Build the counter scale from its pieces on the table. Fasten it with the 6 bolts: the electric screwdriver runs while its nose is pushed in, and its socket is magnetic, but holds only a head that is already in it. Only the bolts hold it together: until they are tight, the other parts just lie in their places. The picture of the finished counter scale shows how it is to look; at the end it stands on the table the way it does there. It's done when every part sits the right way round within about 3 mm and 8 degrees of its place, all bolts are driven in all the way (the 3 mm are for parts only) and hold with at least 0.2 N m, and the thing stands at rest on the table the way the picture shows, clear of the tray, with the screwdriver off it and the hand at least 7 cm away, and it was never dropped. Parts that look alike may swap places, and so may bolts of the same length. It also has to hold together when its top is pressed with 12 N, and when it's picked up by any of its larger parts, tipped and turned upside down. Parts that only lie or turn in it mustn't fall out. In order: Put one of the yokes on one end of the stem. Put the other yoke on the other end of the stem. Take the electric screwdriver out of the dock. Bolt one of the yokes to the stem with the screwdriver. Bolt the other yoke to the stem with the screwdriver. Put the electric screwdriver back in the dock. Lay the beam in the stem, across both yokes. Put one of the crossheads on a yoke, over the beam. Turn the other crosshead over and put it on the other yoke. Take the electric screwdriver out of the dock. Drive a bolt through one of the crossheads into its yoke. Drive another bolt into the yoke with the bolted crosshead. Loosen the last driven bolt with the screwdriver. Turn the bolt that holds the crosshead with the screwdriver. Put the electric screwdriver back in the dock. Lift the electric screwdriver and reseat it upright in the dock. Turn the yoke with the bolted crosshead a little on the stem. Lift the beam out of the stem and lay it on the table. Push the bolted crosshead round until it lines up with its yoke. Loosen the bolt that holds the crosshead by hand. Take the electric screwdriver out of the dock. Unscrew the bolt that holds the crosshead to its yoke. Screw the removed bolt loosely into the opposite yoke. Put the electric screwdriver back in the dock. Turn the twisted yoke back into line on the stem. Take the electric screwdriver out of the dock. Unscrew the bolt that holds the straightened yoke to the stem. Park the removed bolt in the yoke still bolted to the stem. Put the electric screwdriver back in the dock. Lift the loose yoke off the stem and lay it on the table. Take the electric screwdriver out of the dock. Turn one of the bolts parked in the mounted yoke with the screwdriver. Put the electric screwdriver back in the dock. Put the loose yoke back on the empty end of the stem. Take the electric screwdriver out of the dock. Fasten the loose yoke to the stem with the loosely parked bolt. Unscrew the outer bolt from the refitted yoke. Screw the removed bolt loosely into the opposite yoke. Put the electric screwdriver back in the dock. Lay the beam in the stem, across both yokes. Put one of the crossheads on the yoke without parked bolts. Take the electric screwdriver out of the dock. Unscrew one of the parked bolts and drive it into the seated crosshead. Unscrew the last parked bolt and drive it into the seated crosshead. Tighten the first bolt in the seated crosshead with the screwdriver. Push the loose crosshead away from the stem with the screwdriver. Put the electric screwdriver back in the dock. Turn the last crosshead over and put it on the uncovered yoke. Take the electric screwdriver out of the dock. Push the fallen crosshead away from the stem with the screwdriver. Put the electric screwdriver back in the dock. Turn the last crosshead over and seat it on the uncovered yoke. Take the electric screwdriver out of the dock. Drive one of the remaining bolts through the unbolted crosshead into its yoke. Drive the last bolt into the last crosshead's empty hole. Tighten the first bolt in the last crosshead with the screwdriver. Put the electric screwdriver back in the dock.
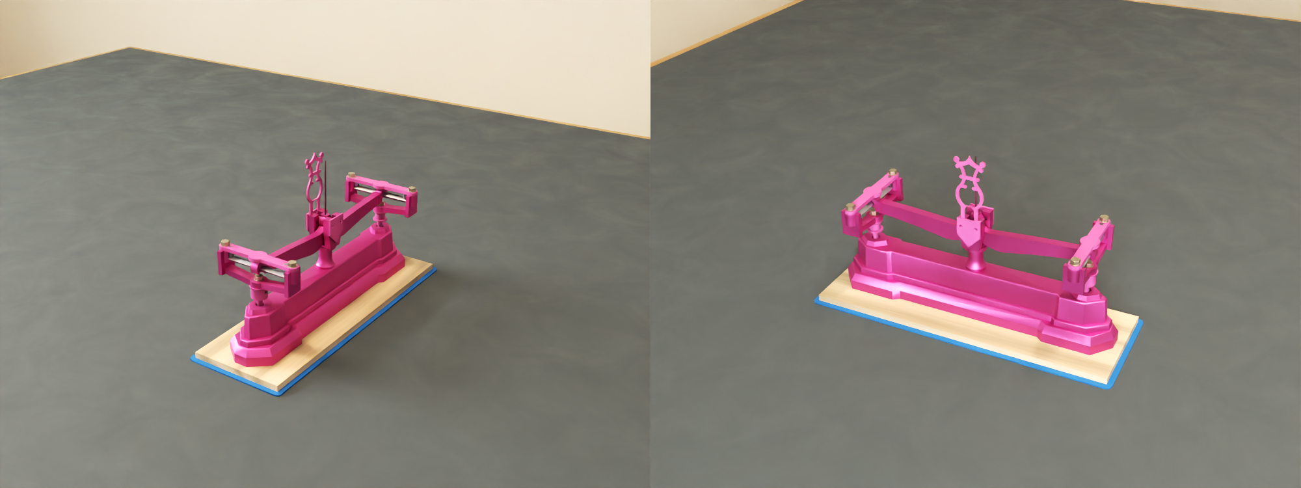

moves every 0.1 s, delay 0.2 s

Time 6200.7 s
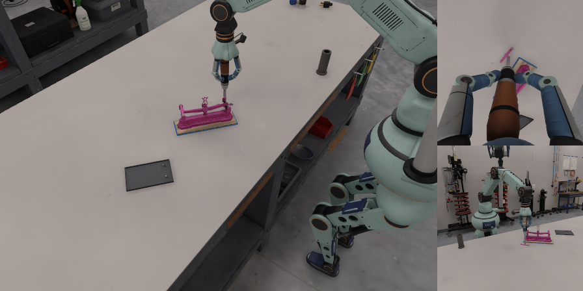C546 R503678500502600499527498404022t500474646i514507642m486507642e574577472

hold
hold
hold
Ri483481485
hold
hold
hold
hold
hold
hold
hold
hold
hold
hold
hold
hold
hold
hold
hold
Rm518480483
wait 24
R500499502
R500499503
R500499504
R500499505
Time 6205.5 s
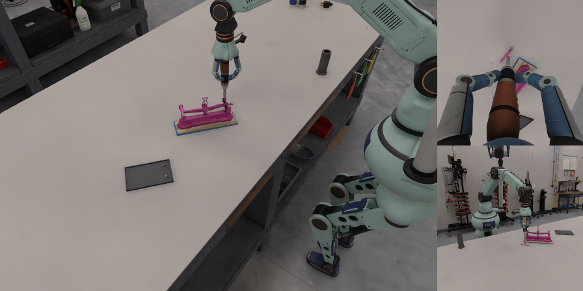C546 R502678501502600499527498404022t500474646i514507642m486507642e574577472

R500500506
R500500505
R500499505
R500499505
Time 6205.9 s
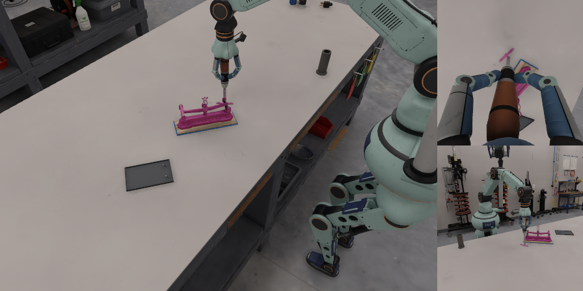C546 R502678503501600499527498404022t500474646i514507642m486507642e574578473

R500500505
R501500505
R501500506
R500500506501500500500
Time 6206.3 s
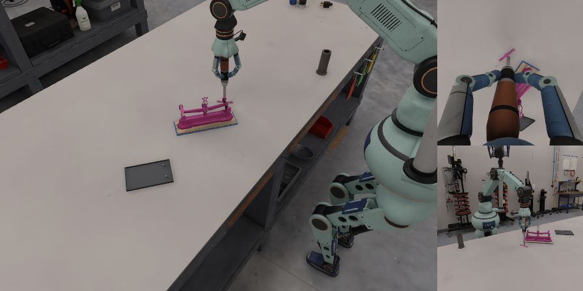C546 R502678505502600499527498404022t500474646i514507642m486507642e574579474

R500500505
R500499503
R500497501
R499494499
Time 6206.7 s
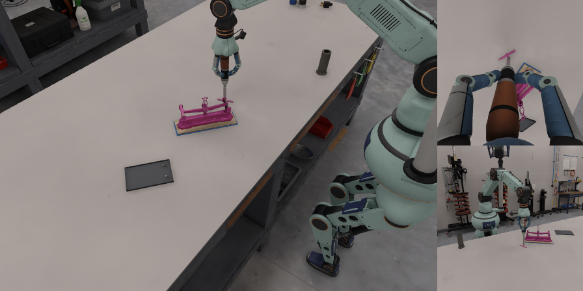C546 R503678507502600499527499404022t500474646i514507642m486507642e574579475

R498488497
R499486496
R500488497
R500492499
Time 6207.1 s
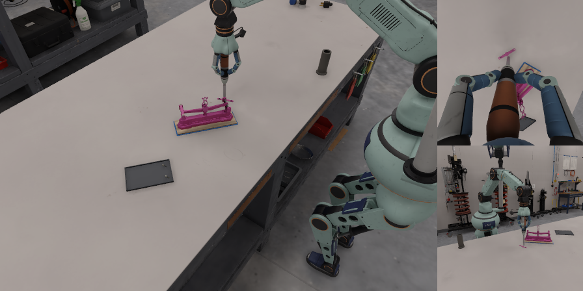C546 R502675507501600499527499404022t500474646i514507642m486507642e575578474

R499495500
hold
hold
hold
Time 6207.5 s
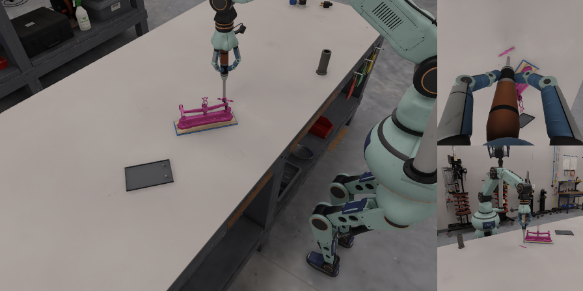C546 R502672506502600499527499404022t500474646i514507642m486507642e575577474

hold
hold
hold
hold
hold
hold
hold
hold
hold
hold
Rm518480484
hold
hold
hold
hold
hold
hold
hold
hold
Ri483482485
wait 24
R502498501
R506495503500501500500
R513491506499503500500
R522487511499504500500
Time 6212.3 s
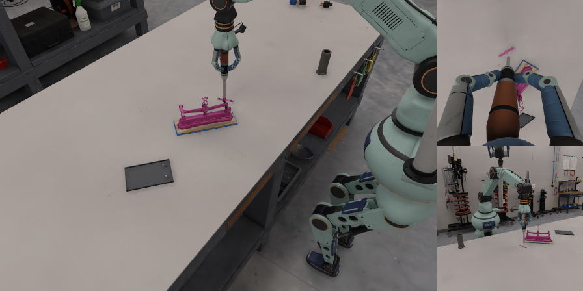C546 R502672507502600499527499404022t500474646i514507642m486507642e575577474

R529483516499506500500
R536482520499508499500
R540482521499508498500
R542483522500508498500
